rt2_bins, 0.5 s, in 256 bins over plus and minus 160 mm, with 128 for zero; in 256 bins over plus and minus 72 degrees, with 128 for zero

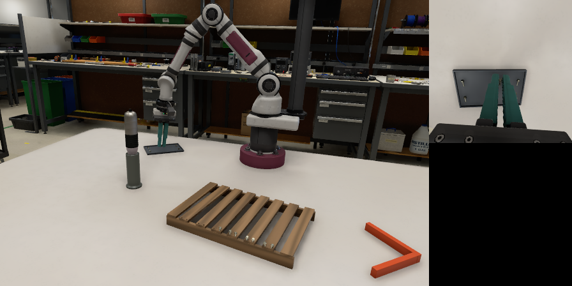R 67 -386 41, 1 -11 -99, 57 -82 10, 6. Camera 1126 136 428, -91 -27 -31, -29 96 3

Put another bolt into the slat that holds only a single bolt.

0 198 185 139 127 103 138 236
